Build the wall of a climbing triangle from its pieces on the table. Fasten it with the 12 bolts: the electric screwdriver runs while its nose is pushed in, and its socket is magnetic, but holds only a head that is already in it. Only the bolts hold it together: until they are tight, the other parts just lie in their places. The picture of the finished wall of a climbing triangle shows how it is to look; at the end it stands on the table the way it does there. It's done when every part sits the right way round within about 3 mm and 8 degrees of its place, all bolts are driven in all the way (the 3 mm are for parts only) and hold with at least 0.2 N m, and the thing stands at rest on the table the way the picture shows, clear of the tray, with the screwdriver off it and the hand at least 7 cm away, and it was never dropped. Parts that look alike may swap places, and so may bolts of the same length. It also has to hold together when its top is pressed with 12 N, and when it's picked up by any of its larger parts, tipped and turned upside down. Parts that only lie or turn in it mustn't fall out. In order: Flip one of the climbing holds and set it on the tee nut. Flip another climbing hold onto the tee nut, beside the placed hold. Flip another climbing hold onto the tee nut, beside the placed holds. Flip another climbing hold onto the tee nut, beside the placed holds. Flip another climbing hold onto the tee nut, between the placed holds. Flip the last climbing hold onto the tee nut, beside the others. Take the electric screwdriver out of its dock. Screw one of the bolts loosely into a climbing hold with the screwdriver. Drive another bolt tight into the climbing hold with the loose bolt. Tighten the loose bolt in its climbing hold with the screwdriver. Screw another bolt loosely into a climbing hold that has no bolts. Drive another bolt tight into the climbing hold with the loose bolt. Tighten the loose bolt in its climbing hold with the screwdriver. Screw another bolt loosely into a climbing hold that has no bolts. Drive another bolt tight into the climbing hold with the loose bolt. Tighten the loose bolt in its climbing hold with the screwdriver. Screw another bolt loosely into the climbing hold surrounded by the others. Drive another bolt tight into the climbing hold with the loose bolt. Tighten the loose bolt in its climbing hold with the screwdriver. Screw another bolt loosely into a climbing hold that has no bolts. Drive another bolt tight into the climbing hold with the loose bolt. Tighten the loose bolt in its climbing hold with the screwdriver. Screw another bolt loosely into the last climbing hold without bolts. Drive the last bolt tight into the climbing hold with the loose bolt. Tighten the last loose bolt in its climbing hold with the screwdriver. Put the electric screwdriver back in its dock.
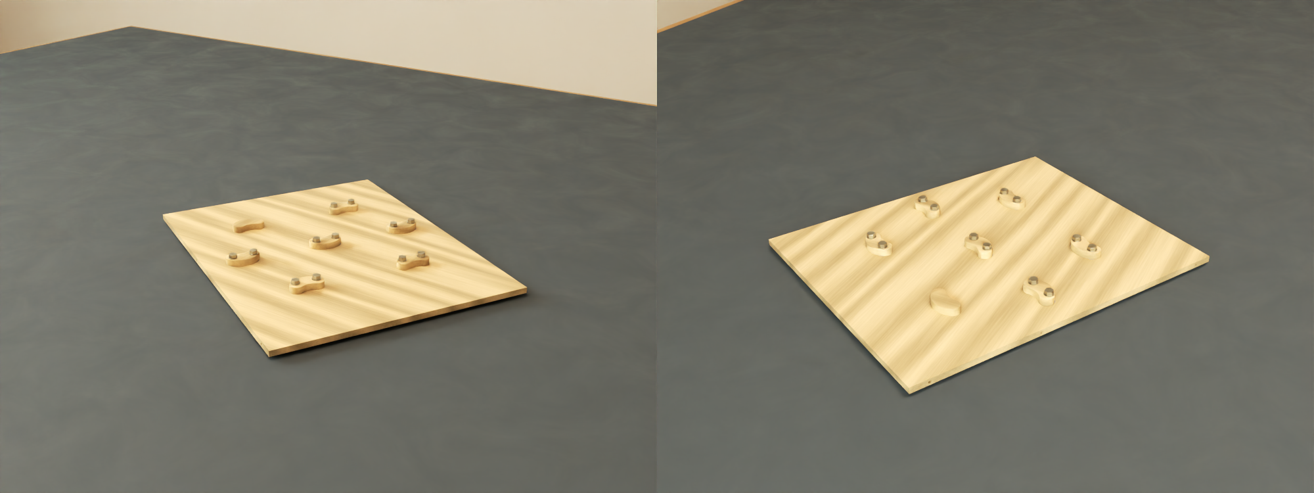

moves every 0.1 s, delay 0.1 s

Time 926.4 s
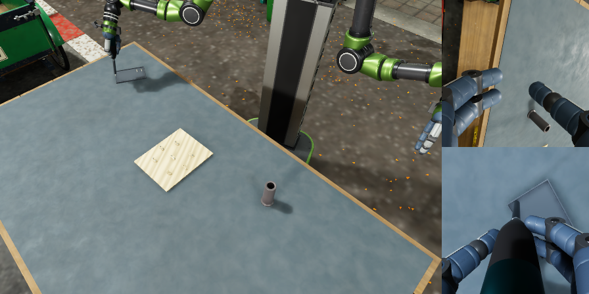C551 R373706555488599496518507598021t500479645i512517646m488518646e471657560 L651681394469584455449445434026t500522646i512479647m488479647e623668493

R494493492504494491500
hold
R500497499
hold
hold
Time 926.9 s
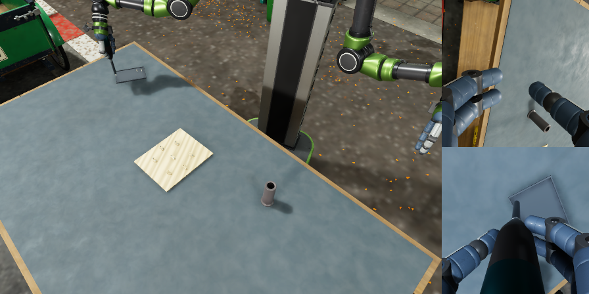C551 R371704553499600500511500599021t500479645i512517646m488518646e459650559 L651681394469584455449445434026t500522646i512479647m488479647e623668493

hold
hold
hold
hold
hold
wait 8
